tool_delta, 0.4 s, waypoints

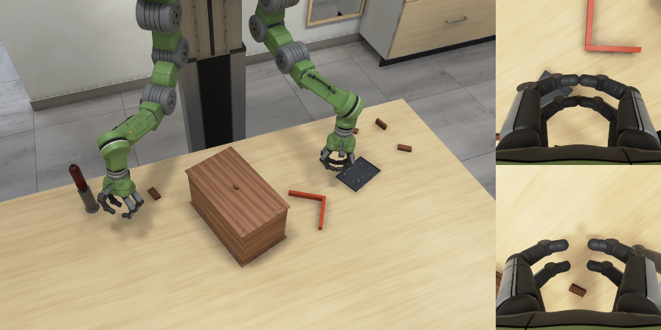R -393 1117 753, -8 97 -24, -94 1 34, 25, tips 18 -20 131, 18 20 130, -18 20 131, -18 -20 130. L 307 1118 939, -3 99 -17, -98 0 19, 0, tips 18 7 130, 18 -6 129, -18 -6 129, -18 7 129. Base. Camera 1988, 0 76 65, 100 0 0

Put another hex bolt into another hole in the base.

R500500501500500500499t500500500i500500501m500500500r500500501 L597622453492512532501t500499500i500502499m500501499r500498499 B500500500
